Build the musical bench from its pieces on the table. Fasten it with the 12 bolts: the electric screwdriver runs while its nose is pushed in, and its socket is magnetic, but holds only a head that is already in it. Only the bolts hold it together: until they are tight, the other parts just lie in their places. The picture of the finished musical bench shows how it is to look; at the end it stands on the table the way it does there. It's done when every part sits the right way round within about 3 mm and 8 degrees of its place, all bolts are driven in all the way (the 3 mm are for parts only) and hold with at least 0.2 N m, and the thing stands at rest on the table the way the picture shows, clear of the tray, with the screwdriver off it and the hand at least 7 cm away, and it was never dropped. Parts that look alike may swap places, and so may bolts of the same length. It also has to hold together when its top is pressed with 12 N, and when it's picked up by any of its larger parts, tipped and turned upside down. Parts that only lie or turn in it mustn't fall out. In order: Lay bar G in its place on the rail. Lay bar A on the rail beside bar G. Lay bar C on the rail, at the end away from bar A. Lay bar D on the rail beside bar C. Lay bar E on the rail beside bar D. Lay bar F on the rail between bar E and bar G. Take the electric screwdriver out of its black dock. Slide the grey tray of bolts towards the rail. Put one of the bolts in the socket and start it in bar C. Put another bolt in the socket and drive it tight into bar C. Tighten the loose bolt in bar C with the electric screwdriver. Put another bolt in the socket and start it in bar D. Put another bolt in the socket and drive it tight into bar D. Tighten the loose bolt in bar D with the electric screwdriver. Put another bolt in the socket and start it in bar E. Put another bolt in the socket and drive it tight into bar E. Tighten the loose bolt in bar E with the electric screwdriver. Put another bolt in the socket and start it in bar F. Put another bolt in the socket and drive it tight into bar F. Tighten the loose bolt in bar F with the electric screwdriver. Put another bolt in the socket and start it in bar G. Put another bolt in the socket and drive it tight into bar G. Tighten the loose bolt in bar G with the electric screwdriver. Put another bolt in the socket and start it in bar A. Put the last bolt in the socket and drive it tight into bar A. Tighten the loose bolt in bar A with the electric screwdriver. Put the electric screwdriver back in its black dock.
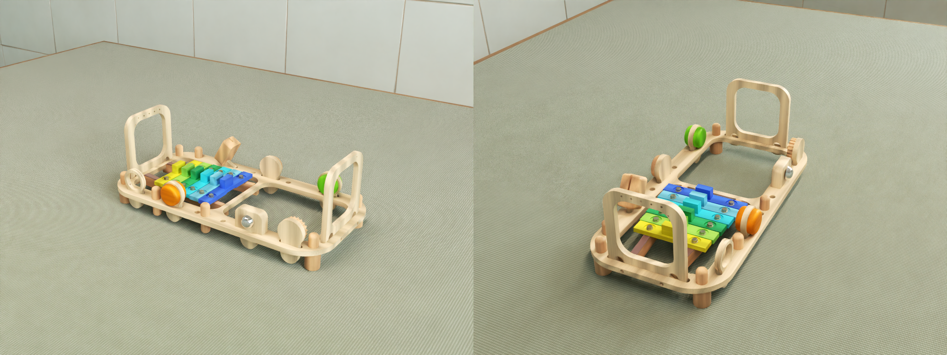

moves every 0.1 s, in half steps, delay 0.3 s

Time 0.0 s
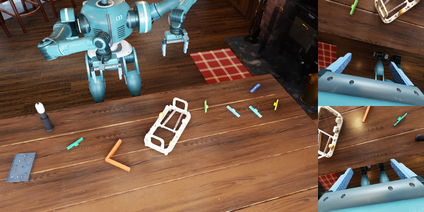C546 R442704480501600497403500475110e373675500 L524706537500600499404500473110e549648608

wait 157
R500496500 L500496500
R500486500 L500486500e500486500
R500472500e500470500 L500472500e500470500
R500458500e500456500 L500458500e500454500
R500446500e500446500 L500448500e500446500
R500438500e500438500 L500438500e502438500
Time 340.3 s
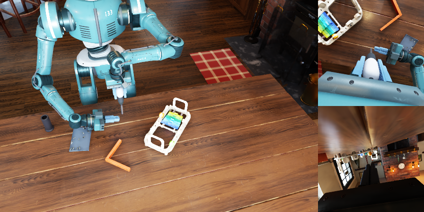C546 R453757463594522527473499596002e348727501 L457719463500600500404500474034e520671503

hold
hold
hold
hold
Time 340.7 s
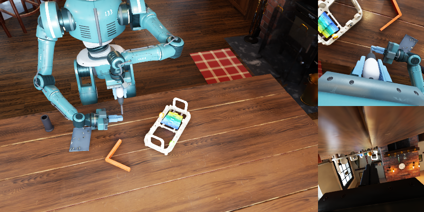C546 R456757464594522526473499596002e351727500 L457719463500600500404500474034e520671503

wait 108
L500500500
L498508502
L497518505
L497518507
L497514505
L498508502
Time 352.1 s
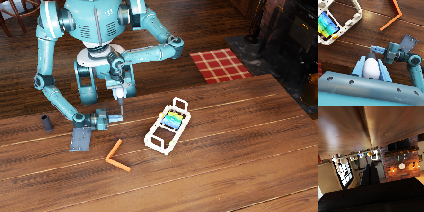C546 R456757464594523527473499596002e351727500 L456720463500600500404500474034e520671504

L498504502
hold
hold
hold
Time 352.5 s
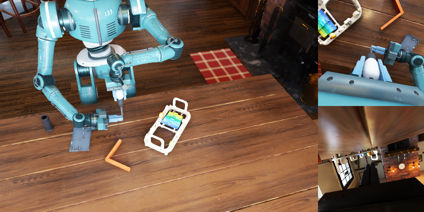C546 R456757464594523527473499596002e351727500 L456723464500600500404500474034e520673504

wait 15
L500500500
L500504500
hold
L500502500
hold
L500502500
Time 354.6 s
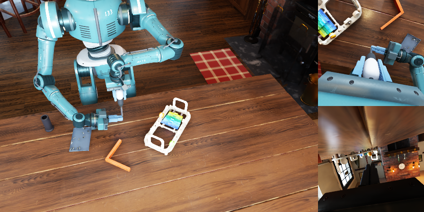C546 R456757464594523527473499596002e351727500 L456724464500600500404500474034e520673504

hold
L500502500
L500498500
hold
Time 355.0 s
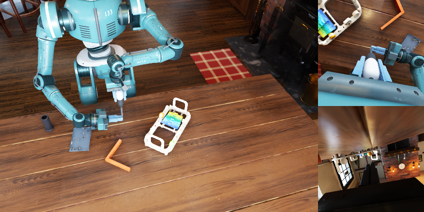C546 R456757464594523527473499596002e351727500 L456724464500600500404500474034e520674504

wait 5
L500500500
L502500500
hold
L502500502
hold
L498500502
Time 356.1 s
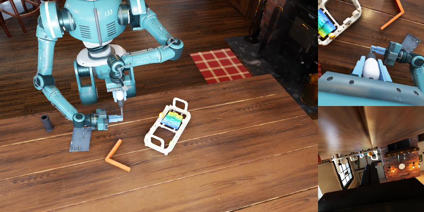C546 R456757464594523526473499596002e351727500 L456724464500600500404500474034e520674504

L496500501
L496500499
L497500496
L499500496
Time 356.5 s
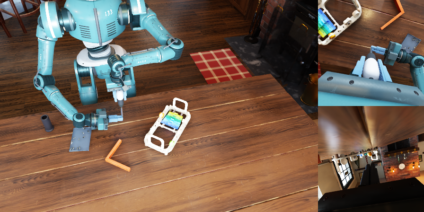C546 R456758464594523527473499596002e351727500 L456725464500600499404500474034e520674504

L502498498
L504498499
hold
L500500502
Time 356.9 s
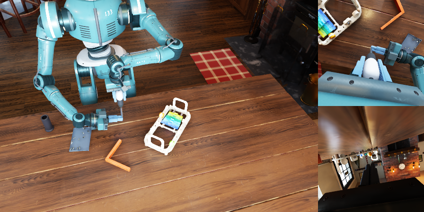C546 R456758464594523526473499596002e351727500 L456725464500600500404500474034e519674504

hold
L498500500
hold
hold
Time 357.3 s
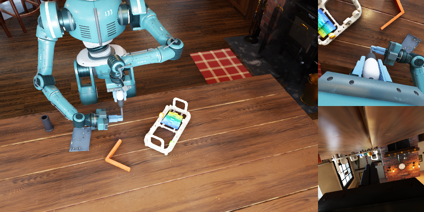C546 R456757464594523526473499596002e351727500 L456724464500600500404500474034e520674504

hold
L500500500
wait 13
L500500498500504500500
L500500498500518500500
L500500502498532500500
L500502502498538500500
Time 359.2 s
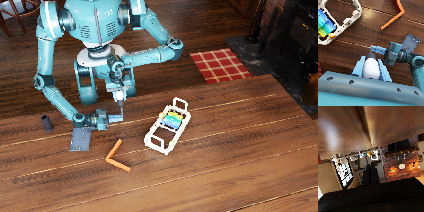C546 R456758464594523526473499596002e351727500 L456725464500600500403500474034e519674504

L500500502498538500500
L500498500500538500500
L500498500500538500500
L500500502500538500500
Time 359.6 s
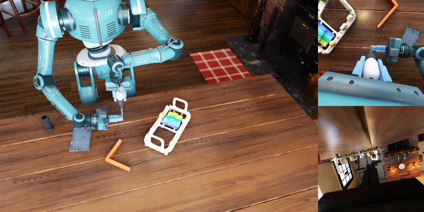C546 R456757464594523526473499596002e351727500 L456725464500600500400500499034e520674504

L502500502500538500500
L500498502500538498500
L500498498502538498500
L498500498502538498500
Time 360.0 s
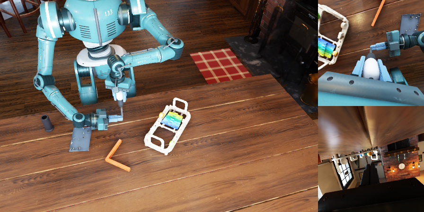C546 R456757464594523527473499596001e351727500 L456725464499600499403499524034e520673504

L500500500500538500500
L500500500500538500500e504490499
L502498500500538500500
L498498500500538498500
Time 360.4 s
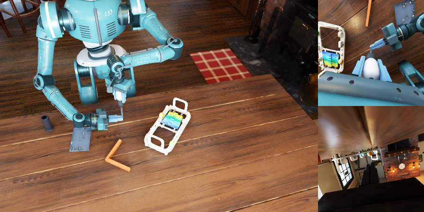C546 R456757464594523526473499596001e351727500 L455725464500600500413500549034e519673504

L498498502498538498500
L502498500500538500500
L502498502500532500500
L502498500500518500500
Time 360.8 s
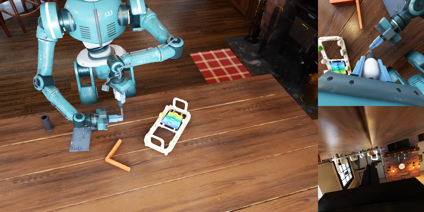C546 R456757464594523526473499596002e350727500 L455725464500600500430500572034e520671503

L500500500500506498500
hold
L500498500
hold
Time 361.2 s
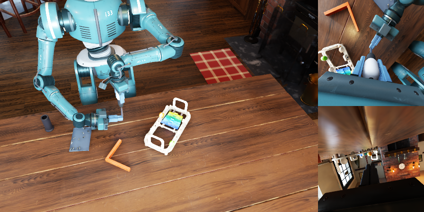C546 R456757464594523526473499596001e350727500 L455725465499600500445500583034e520671504

hold
hold
hold
hold
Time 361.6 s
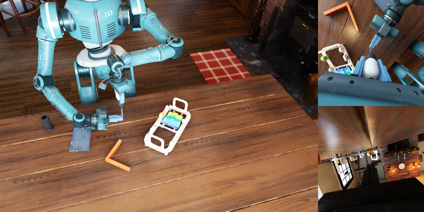C546 R456757464594522527473499596001e351727500 L455725465499600500445500583034e520671504

hold
hold
hold
hold
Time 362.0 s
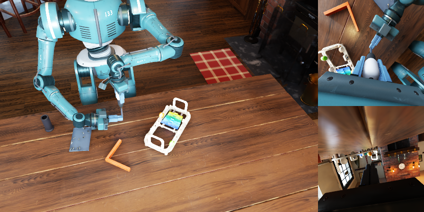C546 R456757464594522526473499596001e351727500 L455725465500600500445500583034e520671504

hold
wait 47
R500500500500500500515
R500500500500500500507
hold
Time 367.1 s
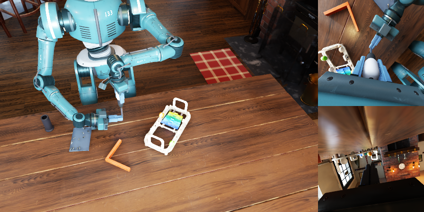C546 R456757464594522526473499596002e351727500 L455725465499600500445500583034e520671504

hold
hold
hold
hold
R498500500
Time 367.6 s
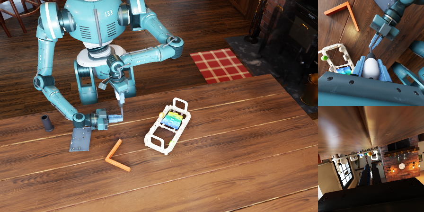C546 R456757464594522526473499596007e350727500 L455725465500600500445500583034e520671503

R496500499 L498498500
R491502498 L498494500
R487502496 L500488500
R477502494 L504482501
R468500494498498502500 L514480499
R462500491497494507500 L530476496
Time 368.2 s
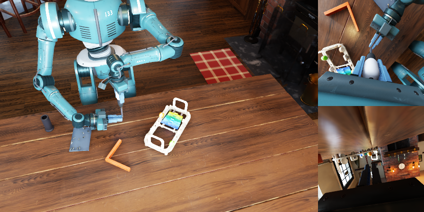C546 R455758464594523527473499596007e350727500 L455724465500600500445500583034e520671503

R457502490495486517500 L551476492
R454506493490474531500 L575478490
R454510493480460545500 L593480488e554482547
R454514495468450557500e511432417 L604480488
